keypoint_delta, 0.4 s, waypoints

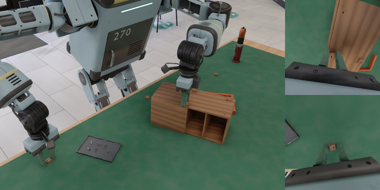R -351 739 644, 0 100 0, -57 0 -82, 31. L 161 602 808, 0 100 0, 43 0 90, 20. Base. Camera 752, 0 58 82, 100 1 0

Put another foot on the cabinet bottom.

R500503500488499483512499518 L500502500496500491504500509 B500500500
